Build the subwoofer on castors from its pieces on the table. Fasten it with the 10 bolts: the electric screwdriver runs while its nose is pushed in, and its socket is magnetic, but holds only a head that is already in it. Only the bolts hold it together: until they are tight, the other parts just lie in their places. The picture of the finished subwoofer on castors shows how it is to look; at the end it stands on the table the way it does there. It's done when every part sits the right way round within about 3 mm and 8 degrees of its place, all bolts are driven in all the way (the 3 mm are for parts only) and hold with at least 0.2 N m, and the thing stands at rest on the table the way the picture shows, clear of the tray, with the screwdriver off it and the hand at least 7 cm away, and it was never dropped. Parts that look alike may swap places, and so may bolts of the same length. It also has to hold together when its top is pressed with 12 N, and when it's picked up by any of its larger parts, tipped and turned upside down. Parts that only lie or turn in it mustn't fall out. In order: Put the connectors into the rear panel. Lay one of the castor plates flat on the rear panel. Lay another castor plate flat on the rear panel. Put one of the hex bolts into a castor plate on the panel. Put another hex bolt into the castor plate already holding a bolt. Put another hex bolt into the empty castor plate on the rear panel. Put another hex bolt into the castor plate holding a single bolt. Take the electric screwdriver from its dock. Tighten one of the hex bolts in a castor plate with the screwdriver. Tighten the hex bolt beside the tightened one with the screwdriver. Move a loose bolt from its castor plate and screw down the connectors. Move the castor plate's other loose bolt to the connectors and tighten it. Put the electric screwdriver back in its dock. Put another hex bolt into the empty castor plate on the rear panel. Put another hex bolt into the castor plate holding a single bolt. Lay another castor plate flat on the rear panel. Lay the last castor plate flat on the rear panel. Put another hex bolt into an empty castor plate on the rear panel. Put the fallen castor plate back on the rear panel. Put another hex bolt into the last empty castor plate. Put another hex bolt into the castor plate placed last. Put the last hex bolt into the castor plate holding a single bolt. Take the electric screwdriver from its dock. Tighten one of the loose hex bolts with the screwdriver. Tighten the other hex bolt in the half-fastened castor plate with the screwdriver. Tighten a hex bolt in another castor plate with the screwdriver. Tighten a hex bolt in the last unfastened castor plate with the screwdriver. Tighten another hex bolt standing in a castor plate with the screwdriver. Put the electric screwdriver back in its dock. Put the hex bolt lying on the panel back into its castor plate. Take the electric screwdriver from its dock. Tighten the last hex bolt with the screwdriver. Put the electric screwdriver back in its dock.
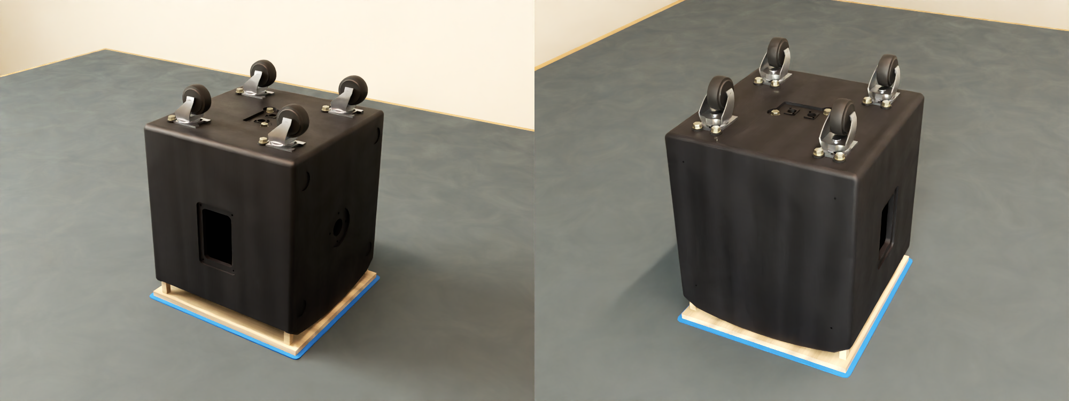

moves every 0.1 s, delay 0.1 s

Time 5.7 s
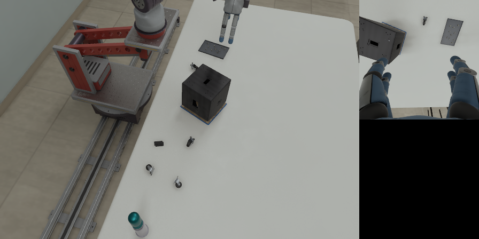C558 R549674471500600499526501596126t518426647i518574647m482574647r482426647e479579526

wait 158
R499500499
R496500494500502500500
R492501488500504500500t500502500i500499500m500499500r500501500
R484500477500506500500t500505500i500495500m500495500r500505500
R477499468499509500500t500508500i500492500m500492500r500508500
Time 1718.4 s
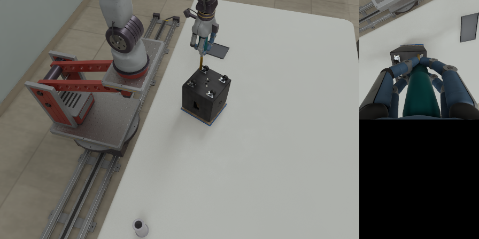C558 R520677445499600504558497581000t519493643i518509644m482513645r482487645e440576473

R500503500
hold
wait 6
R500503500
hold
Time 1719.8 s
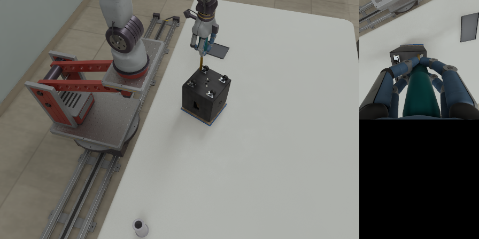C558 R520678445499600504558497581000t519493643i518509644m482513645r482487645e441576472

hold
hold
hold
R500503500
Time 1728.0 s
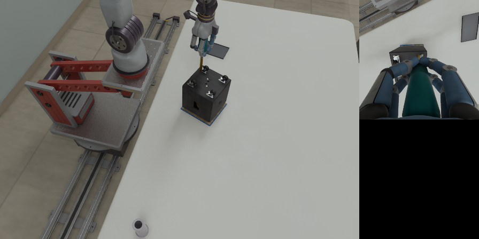C558 R520679445499600504558497581000t520493643i518508644m482513645r482488645e441576472

R500490500
R501484499m500476487
R502477499t499510495i500480489
R503477498m500476488
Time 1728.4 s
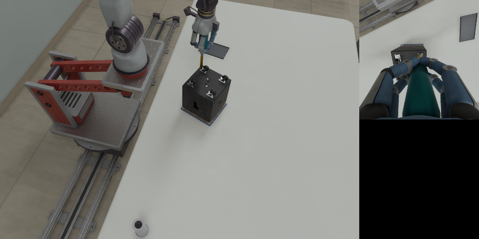C558 R521674444499600504558497581000t520493643i518508644m482513645r482487645e439576473

R504481498r500524488
R503487498i500481489m500477488
Rt499509495
Rr500523488
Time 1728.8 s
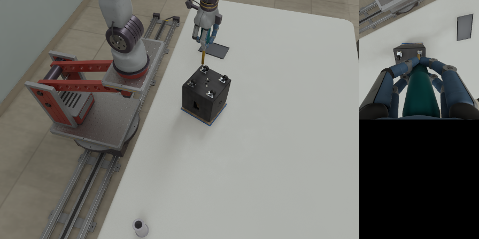C558 R522667444499600504558497581000t520493643i518508644m482513645r482487645e438576473

R501499500i500482490m500478489
hold
R500499500
Rr500523489
hold
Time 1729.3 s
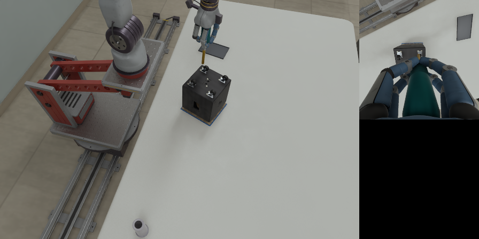C558 R522667444499600504558497581000t520493643i518508644m482513645r482487645e438576473

hold
hold
hold
hold
hold
hold
hold
hold
hold
hold
hold
hold
hold
hold
Ri500483490
hold
hold
hold
Ri500482490
hold
hold
hold
Rr500522489
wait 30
R500499499
R498498495
R495497489
R491494478
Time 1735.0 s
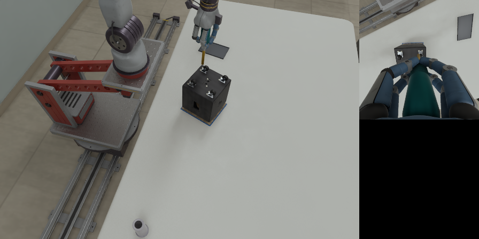C558 R521667442499600504558497581000t520493643i518508644m482513645r482487645e438576473

R488492467
R485491459
R483491455
R482491452
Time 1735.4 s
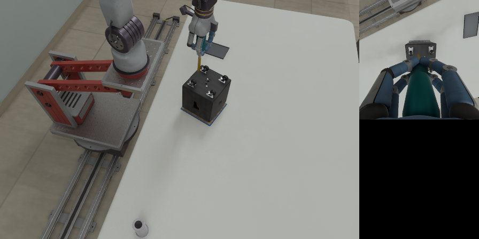C558 R516664428499600505558497581000t520493643i518508644m482513645r482487645e439576473

R482492451
R481493450
R481495450
R482498450
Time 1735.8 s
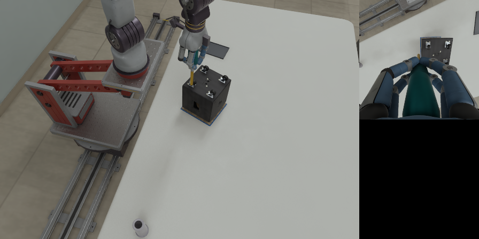C558 R508661407499600505558497581000t520493643i518508644m482513645r482487645e443576470

R483501450
R484503452
R485503454
R484503455
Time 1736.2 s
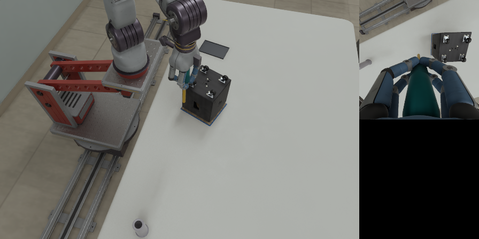C558 R502662387499600505558497581000t520493643i518508644m482513645r482487645e449577460

R483503454
R482504452
R482505451
R482505451
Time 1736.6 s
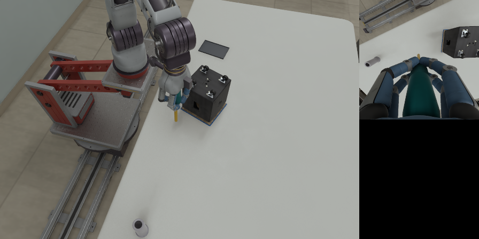C558 R496663370499600505558497581000t520493643i518508644m482513645r482487645e453580448

R483505451
R482504451
R480503451
R479502452
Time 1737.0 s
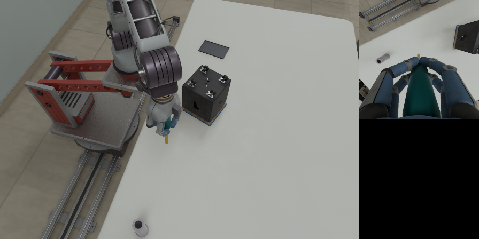C558 R487666347499600505558497581000t520493643i518508644m482513645r482487645e456585433

R480504453
R482509454
R483514455
R484518456
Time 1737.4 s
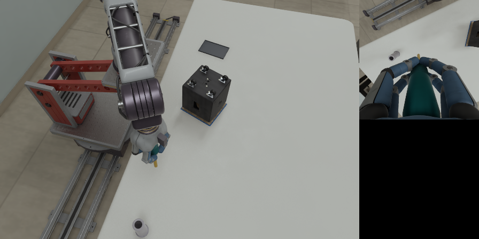C558 R479669327498600505558497581000t520493643i518508644m482513645r482487645e456593416

R483519457
R483521458
R482522458
R484524458
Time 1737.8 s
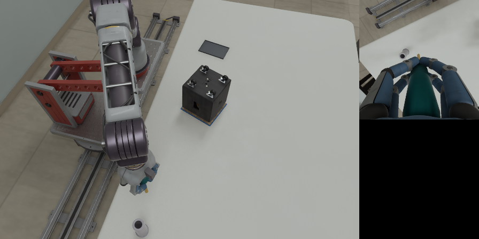C558 R472677309498600505558497581000t520493643i518508644m482513645r482487645e455606400

R486525458
R488525465499500500500
R489523475
R493520486
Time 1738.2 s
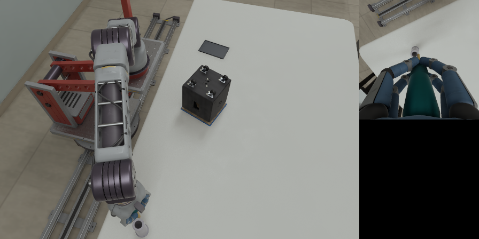C558 R467688293498600505558497581000t520493643i518508644m482513645r482487645e454624384

R498521493
R498521499
R498522501
R498521501t499508496
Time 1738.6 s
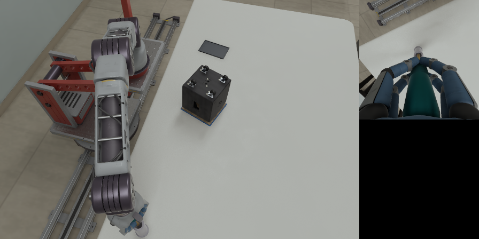C558 R465697291498600504558497581000t520493643i518508644m482513645r482487645e453630381

R500522500
R500522501
R501522501
R501523500
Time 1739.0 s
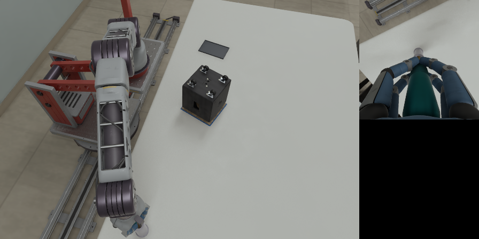C558 R465707291498600504558498581000t520493643i518508644m482513645r482487645e453630381

R501523499
R500520500i500483491
R499517500m500479490
R499512500
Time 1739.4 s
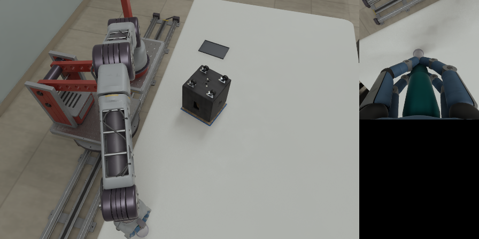C558 R465716291498600504558497581000t520493643i518508644m482513645r482487645e453633379

R499508500
hold
hold
Rt499507496
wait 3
Rt499508496m500479489
R500506501t499506496i500485491m500481490r500520490
Rt499496500i500497497m500493496r500507496
Rt499481503i500515502m500511501r500489501
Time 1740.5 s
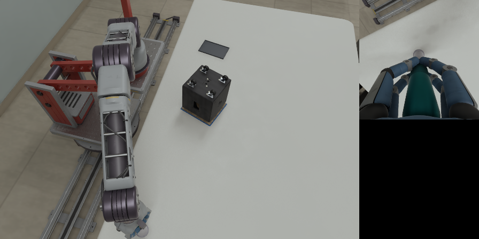C558 R465718290498600504558498581000t520493643i518508644m482513645r482487645e453633379

Rt499475504i500524503m500519502r500480502
Rt499476503i500526503m500521502r500478502
Rt500488501r500485501
Rt500497500i500506500m500506500r500495500
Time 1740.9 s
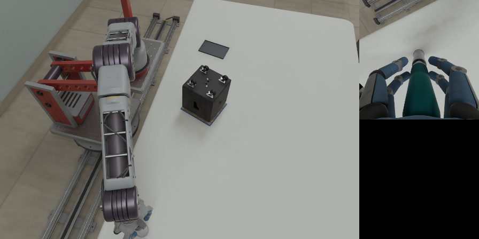C558 R465718290498600504558498581047t518468647i518531647m482531647r482469647e453633379

R499506501m500501500
hold
Rm500499500
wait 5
R500504501
R500501501
R500495501t500497500i500502500m500503500r500498500
R500486501t500494500i500506500m500506500r500494500
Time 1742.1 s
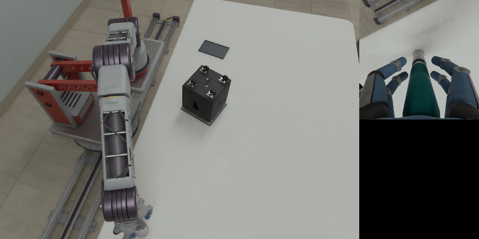C558 R465717291498600504558498581051t519467647i518534647m482533647r482466647e453633379

R500477501t500491500i500509500m500509500r500491500
R500468501
R500462501
R500459501t500498500
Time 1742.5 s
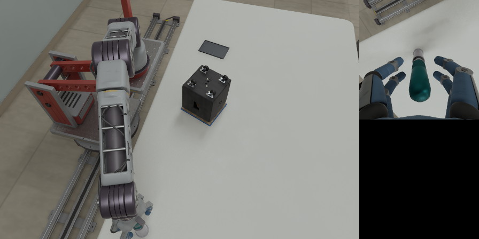C558 R465709291498600504558498581066t519459647i518541647m482541647r482459647e453630381

R500462501
R499468501
R499477500
R500485499
